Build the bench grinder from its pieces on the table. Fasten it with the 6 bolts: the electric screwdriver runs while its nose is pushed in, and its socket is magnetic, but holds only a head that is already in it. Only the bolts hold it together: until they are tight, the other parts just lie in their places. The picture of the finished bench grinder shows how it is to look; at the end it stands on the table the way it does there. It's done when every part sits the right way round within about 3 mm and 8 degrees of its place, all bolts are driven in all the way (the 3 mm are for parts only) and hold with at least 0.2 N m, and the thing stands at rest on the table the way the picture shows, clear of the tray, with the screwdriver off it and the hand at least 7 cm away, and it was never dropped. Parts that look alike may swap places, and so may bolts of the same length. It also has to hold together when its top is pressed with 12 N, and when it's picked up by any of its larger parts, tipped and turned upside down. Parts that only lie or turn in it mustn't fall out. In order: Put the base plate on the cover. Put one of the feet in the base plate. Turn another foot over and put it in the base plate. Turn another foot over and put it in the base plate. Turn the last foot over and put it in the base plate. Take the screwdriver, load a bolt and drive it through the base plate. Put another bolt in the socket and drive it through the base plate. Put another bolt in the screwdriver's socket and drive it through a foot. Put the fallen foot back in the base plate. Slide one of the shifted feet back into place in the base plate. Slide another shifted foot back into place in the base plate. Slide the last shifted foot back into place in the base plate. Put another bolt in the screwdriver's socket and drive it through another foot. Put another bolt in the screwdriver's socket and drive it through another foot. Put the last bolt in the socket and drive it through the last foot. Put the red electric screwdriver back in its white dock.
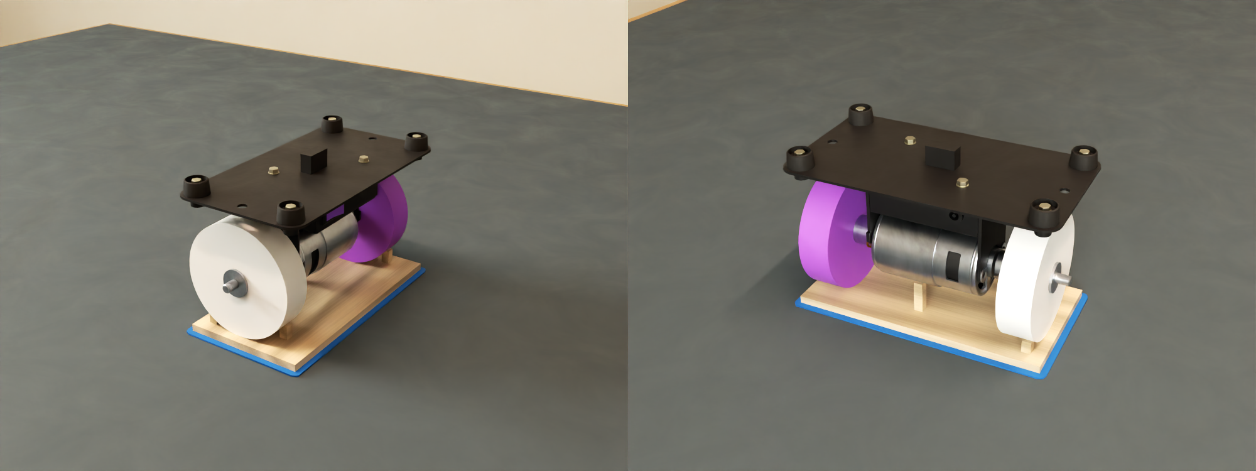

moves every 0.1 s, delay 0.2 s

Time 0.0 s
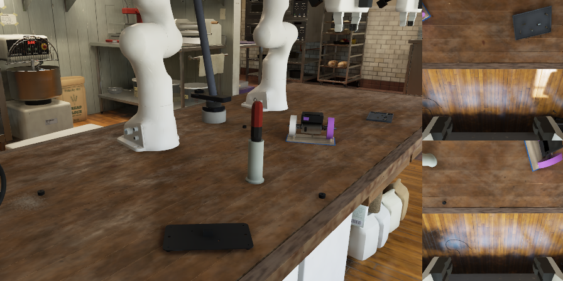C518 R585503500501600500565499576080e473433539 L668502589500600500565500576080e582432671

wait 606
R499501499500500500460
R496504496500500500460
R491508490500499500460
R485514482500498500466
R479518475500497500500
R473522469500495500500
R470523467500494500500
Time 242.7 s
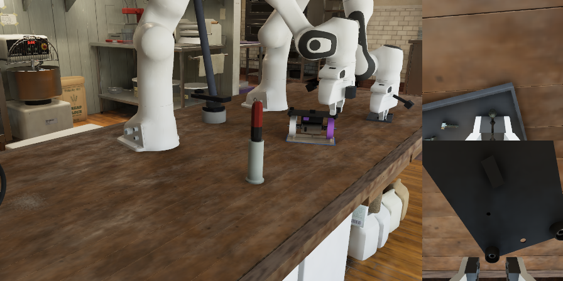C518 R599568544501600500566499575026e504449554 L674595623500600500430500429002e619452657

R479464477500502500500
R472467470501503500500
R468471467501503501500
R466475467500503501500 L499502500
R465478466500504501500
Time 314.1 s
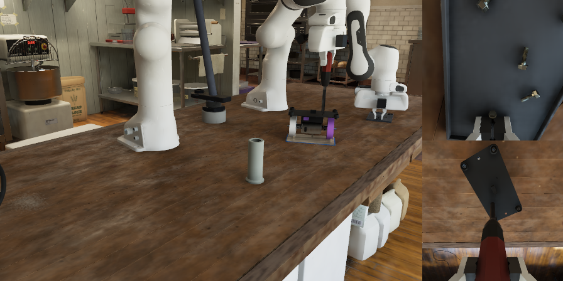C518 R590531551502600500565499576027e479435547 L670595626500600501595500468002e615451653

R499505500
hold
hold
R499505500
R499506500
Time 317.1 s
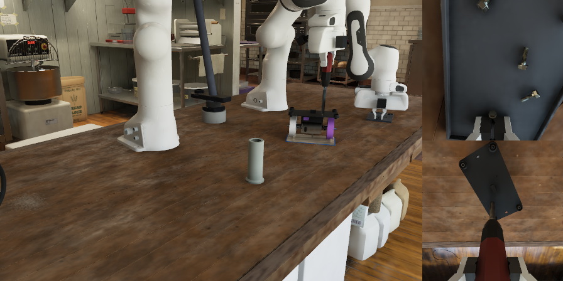C518 R590531551502600500565499576027e479435547 L670595626500600501595500468002e615451653

hold
hold
R500500500500500500500
hold
hold
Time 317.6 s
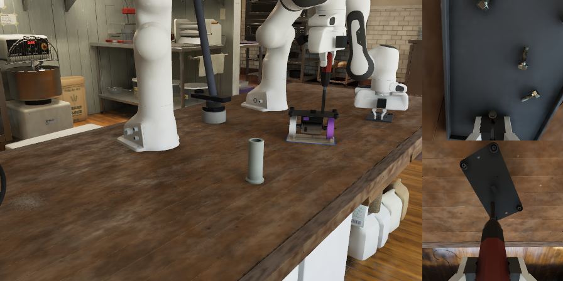C518 R590531551502600500565499576027e479435547 L670595626500600501595500468002e615451653

hold
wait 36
R500503500
R500504500
hold
R499504500
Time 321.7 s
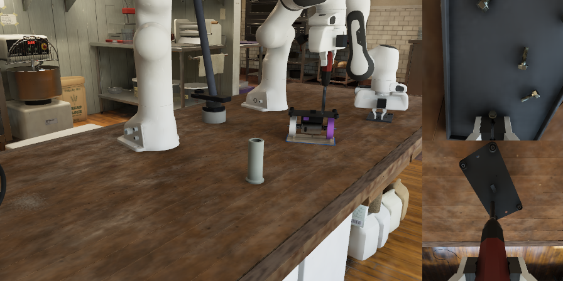C518 R591531551502600500565499576027e479435547 L670595626500600501595500468002e615451653

R499505500
hold
hold
R500505500
hold
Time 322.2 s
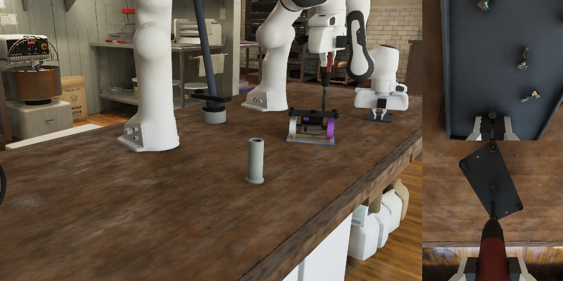C518 R591531551502600500565499576027e479435547 L670595626500600501595500468002e615451653

hold
R499502500
hold
hold
hold
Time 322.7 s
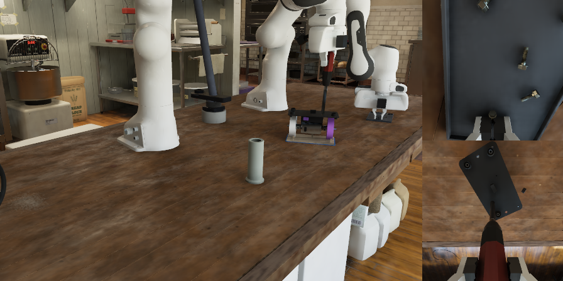C518 R591531551502600500565498576028e479435547 L670595626500600501595500468002e615451653

hold
hold
hold
hold
hold
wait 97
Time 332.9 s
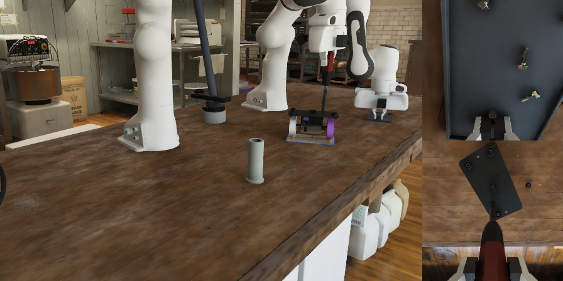C518 R591531551502600500565499576028e479435547 L670595626500600501595500468002e615451653

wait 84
R500501500
R500500500
R500499500
R500498500
R501497500
R501496500
R501496500
R501496500500500499500
R500497500
R500497500
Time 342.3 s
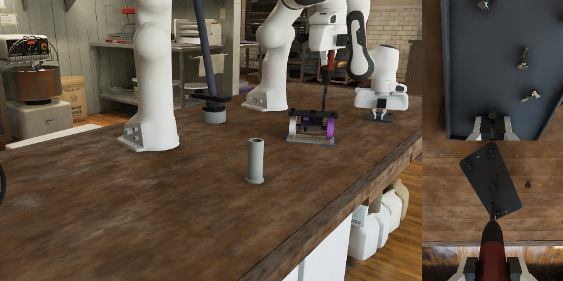C518 R591530551502600500565499576028e479435547 L670595626500600501595500468002e615451653

R500496500
R500497500
R500497500
R500496500
hold
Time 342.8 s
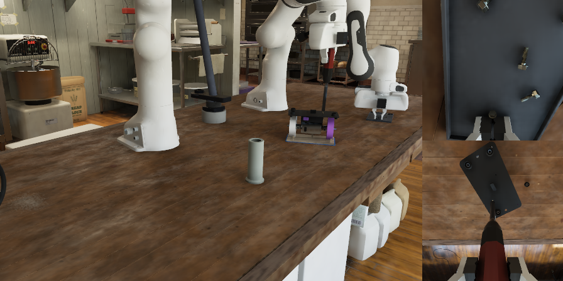C518 R591528551503600500565498576028e478434547 L670595626500600501595500468002e615451653

R500497500
hold
hold
hold
hold
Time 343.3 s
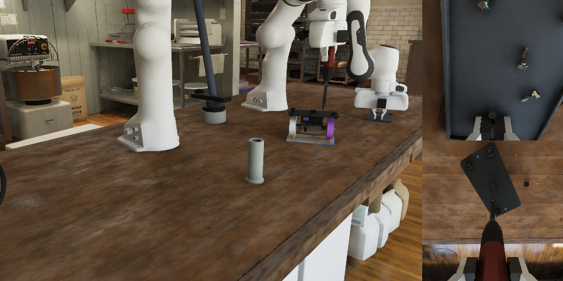C518 R591527551503600500565498576028e477434547 L670595626500600501595500468002e615451653

hold
hold
hold
hold
hold
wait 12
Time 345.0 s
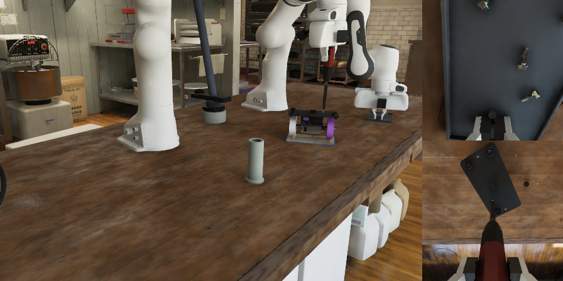C518 R591527551503600500565498576028e477434547 L670595626500600501595500468002e615451653

hold
hold
hold
hold
hold
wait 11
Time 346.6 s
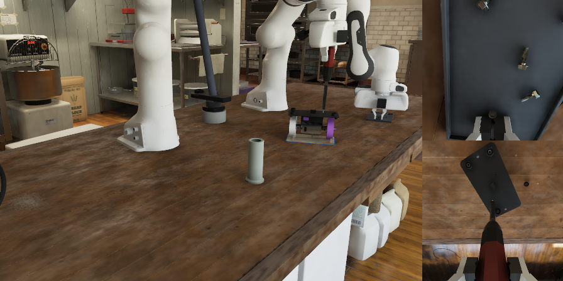C518 R591527551503600500565498576028e477434547 L670595626500600501595500468002e615451653

hold
hold
hold
hold
hold
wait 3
